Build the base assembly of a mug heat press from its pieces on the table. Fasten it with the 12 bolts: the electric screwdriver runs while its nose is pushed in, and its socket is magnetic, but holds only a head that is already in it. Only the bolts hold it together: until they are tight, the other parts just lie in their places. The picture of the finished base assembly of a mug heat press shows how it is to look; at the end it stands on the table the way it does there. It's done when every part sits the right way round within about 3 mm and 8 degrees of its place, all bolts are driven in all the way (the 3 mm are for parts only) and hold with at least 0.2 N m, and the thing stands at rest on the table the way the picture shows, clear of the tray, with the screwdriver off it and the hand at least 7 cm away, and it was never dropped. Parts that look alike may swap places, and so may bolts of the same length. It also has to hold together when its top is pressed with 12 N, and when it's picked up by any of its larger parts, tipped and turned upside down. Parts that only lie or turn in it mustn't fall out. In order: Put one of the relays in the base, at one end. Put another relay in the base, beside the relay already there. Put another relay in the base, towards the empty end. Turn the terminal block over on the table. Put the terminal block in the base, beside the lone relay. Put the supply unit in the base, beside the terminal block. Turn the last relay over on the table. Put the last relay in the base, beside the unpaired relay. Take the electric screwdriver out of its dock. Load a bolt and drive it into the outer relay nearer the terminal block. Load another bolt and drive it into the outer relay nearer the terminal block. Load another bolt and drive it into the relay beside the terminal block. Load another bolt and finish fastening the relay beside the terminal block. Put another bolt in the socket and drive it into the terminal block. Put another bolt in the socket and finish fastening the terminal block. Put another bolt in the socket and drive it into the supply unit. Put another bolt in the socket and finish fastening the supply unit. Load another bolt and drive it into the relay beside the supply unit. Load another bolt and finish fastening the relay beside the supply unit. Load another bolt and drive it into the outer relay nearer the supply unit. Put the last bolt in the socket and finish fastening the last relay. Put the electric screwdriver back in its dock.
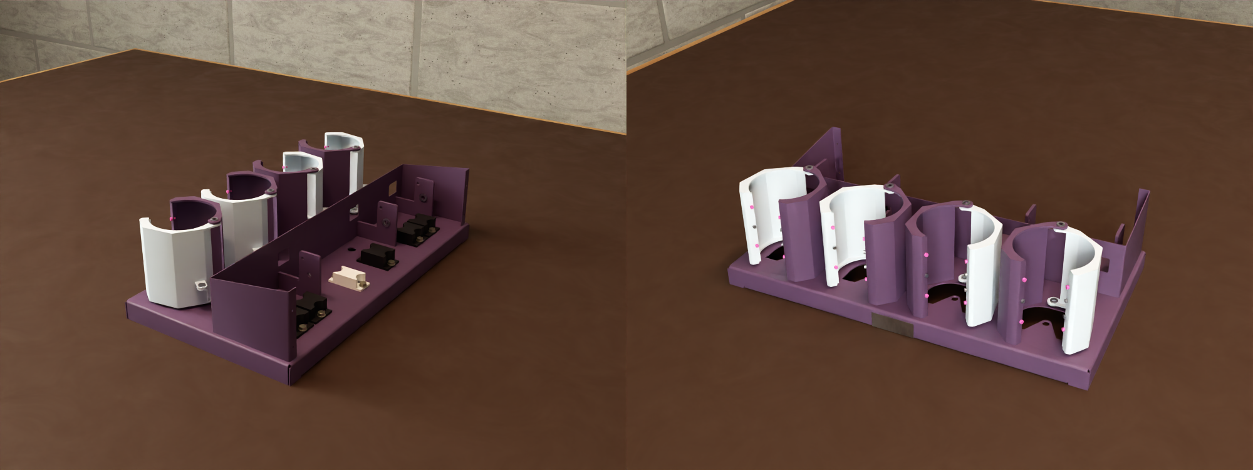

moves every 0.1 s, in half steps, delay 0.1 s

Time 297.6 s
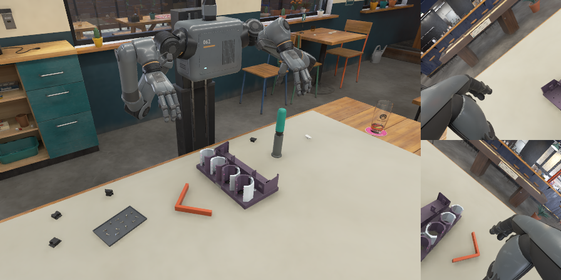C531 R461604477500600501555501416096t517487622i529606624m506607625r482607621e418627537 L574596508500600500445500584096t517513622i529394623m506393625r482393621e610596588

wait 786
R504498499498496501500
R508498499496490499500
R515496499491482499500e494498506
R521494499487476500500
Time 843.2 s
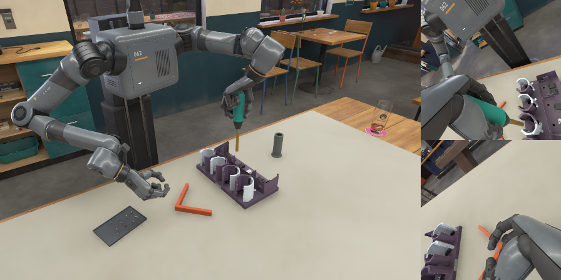C531 R454657438571547552533544416003t517532607i525560609m506544575r487541566e335607484 L527604463506599486593489465028t517475623i526429624m506431624r486457556e535566543

R405522463468522541500 L585558506499488498500i500514496m499510496
R407524465470522542500 L576570505499488498500i500514496m499510496e496516495
R410530466473522543500 L563578504499488498500i500514496m499510496
R415538468473522545500 L547580503499488498500i500514497m499510497
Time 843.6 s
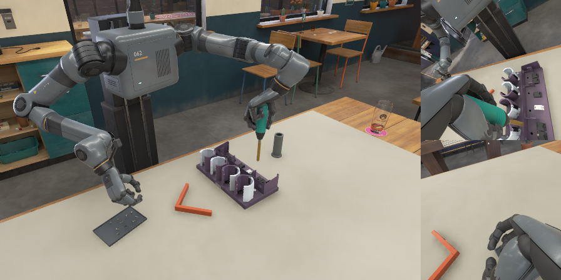C531 R435662430561574530509531406003t517532607i525560609m506544575r487541566e332606494 L543615464507599486595489472028t517475623i526429624m506431624r486457556e535569543

R424542471475520545500 L529572503499492498500i500514497m499510497
R436542476480518539500 L515556501499494498500i500514497m499510497
R454538482483514531500 L506536500499496498500i500514496m499511496
R471532489489510523500 L503516501i500514496m499511496
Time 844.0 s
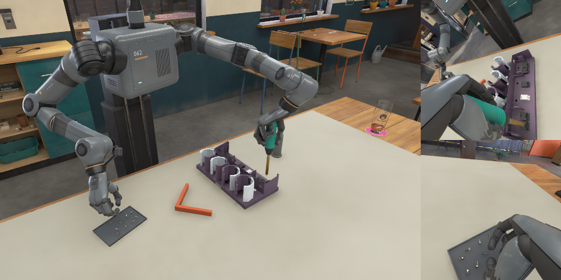C531 R418671423537593508488514402003t517532607i525560609m506544575r487541566e335610502 L551631465509599487597489479028t517475623i526429625m506431624r486457556e533575541

R483522495495506515500 L500502500500498500500i500514496m499511496
R493510498 L500498500i500514496m499510496
Li500514496m499510496
Li500514497m499510497
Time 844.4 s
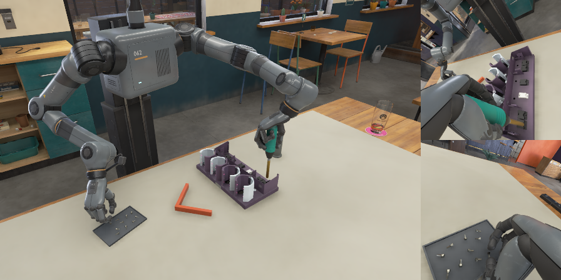C531 R413676421526597502482507402003t517532607i525560609m506544575r487541566e337613503 L551634465509599487597489481028t517475623i526429624m506431624r486457556e532576541

Li500514497m499510497
Li500514497m499510497
Li500514496m499511496
Li500514496m499511496
Li500514496m499511496
Li500514496m499510496
Li500514496m499510496
Li500514497m499510497
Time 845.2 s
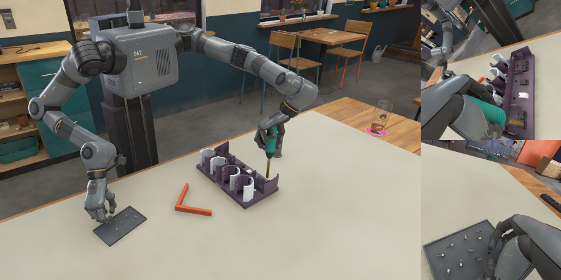C531 R413676421526597502482507402003t517532607i525560609m506544575r487541566e337613503 L551634465509599487597489481028t517475623i526429624m506431624r486457556e532576541

Li500514497m499510497
Li500514497m499510497
Li500514496m499511496
Li500514496m499511496
Li500514496m499511496
Li500514496m499510496
Li500514496m499510496
Li500514497m499510497
Li500514497m499510497
Li500514497m499510497
Li500514496m499511496
Li500514496m499511496
Li500514496m499511496
Li500514496m499511496
Li500514496m499511496
Li500514497m499511497
Li500514497m499510497
Li500514497m499511496
Li500514496m499511496
Li500514496m499511496
Li500514496m499510496
Li500514496m499510496
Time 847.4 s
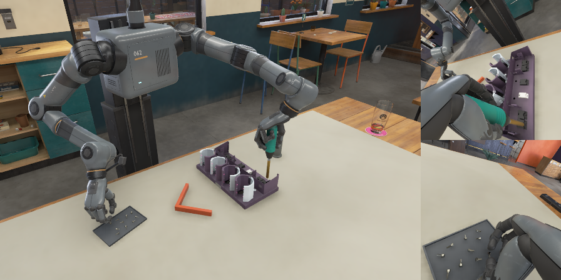C531 R413676421526597502482507402003t517532607i525560609m506544575r487541566e337613503 L551634465509599487597489481028t517475623i526429624m506431624r486457556e532576541

Li500514497m499510496
Li500514496m499510496
Li500514497m499510497
Li500514496m499511496
Li500514496m499511496
Li500514496m499511496
Li500514497m499511496
Li500514497m499511496
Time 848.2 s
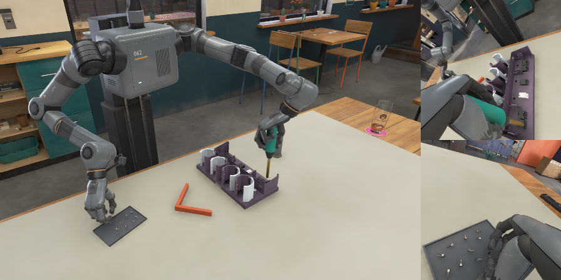C531 R413676421526597502482507402003t517532607i525560609m506544575r487541566e337613503 L551634465509599487597489481028t517475623i526429624m506431624r486457556e532576541

Li500514497m499511496
Li500514496m499511496
Li500514496m499511496
Li500514496m499511496
Li500514496m499511496
Li500514497m499511496
Li500514497m499511496
Li500514497m499511496
Li500514496m499511496
Li500514496m499511496
Li500514496m499511496
Li500514496m499511496
Li500514497m499511496
Li500514497m499511496
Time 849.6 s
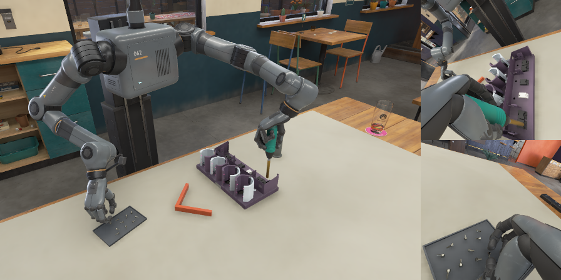C531 R413676421526597502482507402003t517532607i525560609m506544575r487541566e337613503 L551634465509599487597489481028t517475623i526429624m506431624r486457556e532576541

Li500514497m499511496
Li500514496m499511496
Li500514496m499511496
Li500514496m499511496
Li500514496m499511496
Li500514497m499511496
Li500514497m499511496
Li500514497m499511496
Li500514496m499511496
Li500514496m499511496
Li500514496m499511496
Li500514496m499511496
Li500514497m499511496
Li500514497m499511496
Li500514497m499511496
Li500514496m499511496
Li500514496m499511496
Li500514496m499511496
Li500514496m499511496
Li500514497m499511496
Li500514497m499511496
Li500514497m499511496
Li500514496m499511496
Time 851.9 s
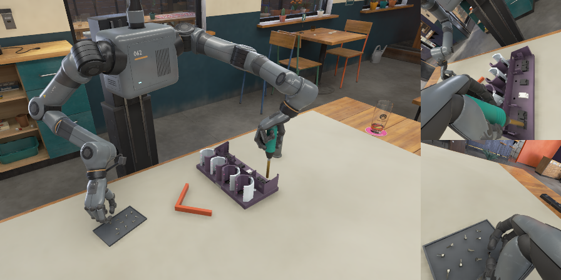C531 R413676421526597502482507402003t517532607i525560609m506544575r487541566e337613503 L551634465509599487597489481028t517475623i526429625m506431624r486457556e532576541

Li500514496m499511496
Li500514496m499511496
Li500514497m499511496
Li500514497m499511496
Li500514497m499511496
Li500514496m499511496
Li500514496m499511496
Li500514496m499511496
Li500514496m499511496
Li500514497m499511496
